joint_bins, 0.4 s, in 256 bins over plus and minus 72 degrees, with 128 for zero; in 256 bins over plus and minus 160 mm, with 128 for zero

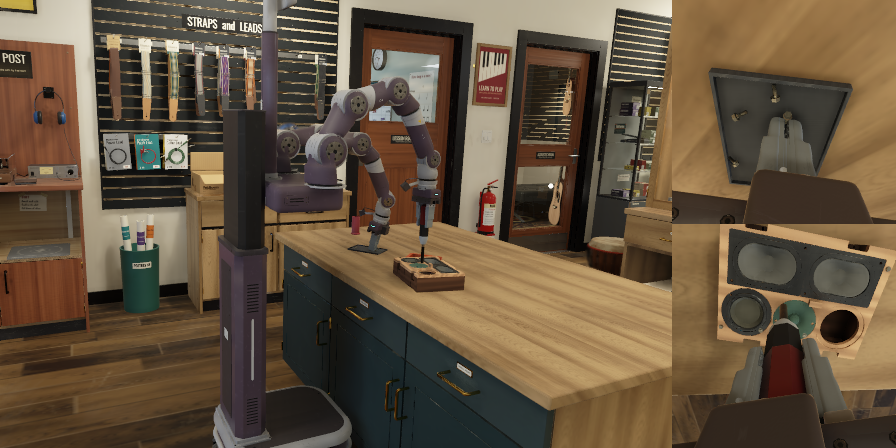R joints -4 29 31 90 0 30 -5, 459 -163 206, 0 0 -100, 16 -99 0, 31. L joints 3 79 8 67 -23 35 -43, 500 261 18, -12 22 -97, -87 -49 0, 2. Torso joints 796. Base. Camera -626 -1690 554, 43 88 -19, 90 -43 3

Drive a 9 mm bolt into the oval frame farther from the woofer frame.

128 128 128 128 128 128 128 0 128 128 128 128 128 128 128 10 128 128 128 128
